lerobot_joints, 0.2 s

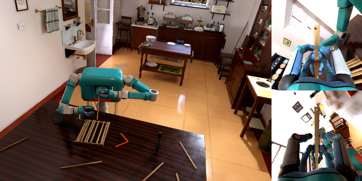R joints 38 21 -12 97 106 -66 -153, 476 -40 1019, -1 100 1, -98 0 -18, 35, tips 0 -25 123, 25 0 123, 0 24 123, -25 0 123. L joints 65 63 -53 132 -42 12 -149, 344 11 1112, 0 -100 -1, -99 0 -17, 14, tips 0 13 121, 15 0 122, 0 -15 122, -15 0 122. Torso joints 381. Base. Camera 1946 164 2069, -87 9 -49, 5 100 8
{"right_j1.pos": 38.0, "right_j2.pos": 20.9, "right_j3.pos": -12.0, "right_j4.pos": 97.0, "right_j5.pos": 106.3, "right_j6.pos": -66.2, "right_j7.pos": -153.2, "right_grip.pos": 28, "right_thumb_x.pos": 0.0, "right_thumb_y.pos": -24.6, "right_thumb_z.pos": 123.2, "right_index_x.pos": 24.6, "right_index_y.pos": 0.0, "right_index_z.pos": 122.8, "right_middle_x.pos": 0.0, "right_middle_y.pos": 24.0, "right_middle_z.pos": 122.9, "right_ring_x.pos": -24.5, "right_ring_y.pos": 0.0, "right_ring_z.pos": 123.0, "left_j1.pos": 64.6, "left_j2.pos": 62.6, "left_j3.pos": -53.2, "left_j4.pos": 131.7, "left_j5.pos": -41.5, "left_j6.pos": 12.2, "left_j7.pos": -149.3, "left_grip.pos": 11, "left_thumb_x.pos": 0.0, "left_thumb_y.pos": 12.6, "left_thumb_z.pos": 121.2, "left_index_x.pos": 15.1, "left_index_y.pos": 0.0, "left_index_z.pos": 122.1, "left_middle_x.pos": 0.0, "left_middle_y.pos": -15.0, "left_middle_z.pos": 122.1, "left_ring_x.pos": -14.7, "left_ring_y.pos": 0.0, "left_ring_z.pos": 122.0, "t1.pos": 380.8, "forward.pos": 0.0, "left.pos": 0.0, "turn_left.pos": 0.0}

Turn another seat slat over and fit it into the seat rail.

{"right_j1.pos": 38.8, "right_j2.pos": 18.8, "right_j3.pos": -13.8, "right_j4.pos": 96.3, "right_j5.pos": 104.3, "right_j6.pos": -64.6, "right_j7.pos": -153.1, "right_grip.pos": 28, "right_thumb_x.pos": 0.0, "right_thumb_y.pos": -25.0, "right_thumb_z.pos": 123.4, "right_index_x.pos": 24.2, "right_index_y.pos": 0.0, "right_index_z.pos": 123.0, "right_middle_x.pos": 0.0, "right_middle_y.pos": 24.3, "right_middle_z.pos": 123.0, "right_ring_x.pos": -24.8, "right_ring_y.pos": 0.0, "right_ring_z.pos": 123.1, "left_j1.pos": 64.6, "left_j2.pos": 62.6, "left_j3.pos": -53.2, "left_j4.pos": 131.7, "left_j5.pos": -41.5, "left_j6.pos": 12.1, "left_j7.pos": -149.3, "left_grip.pos": 0, "left_thumb_x.pos": 0.0, "left_thumb_y.pos": 1.3, "left_thumb_z.pos": 114.7, "left_index_x.pos": -3.9, "left_index_y.pos": 0.0, "left_index_z.pos": 110.8, "left_middle_x.pos": 0.0, "left_middle_y.pos": 4.0, "left_middle_z.pos": 110.7, "left_ring_x.pos": 5.1, "left_ring_y.pos": 0.0, "left_ring_z.pos": 110.0, "t1.pos": 380.8, "forward.pos": 0.0, "left.pos": 0.0, "turn_left.pos": 0.0}
